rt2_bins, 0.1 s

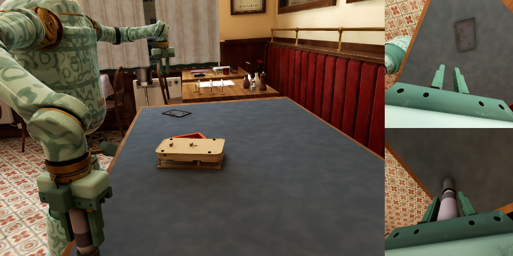R 280 -718 131, 0 0 -100, 94 -34 0, 46. L 380 408 261, 0 0 -100, 94 34 1, 22. Base. Camera 474 -1170 465, 2 95 -31, 100 -4 -6

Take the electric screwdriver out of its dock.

0 128 128 127 128 128 128 149 128 128 128 128 128 128 205 128 128 128
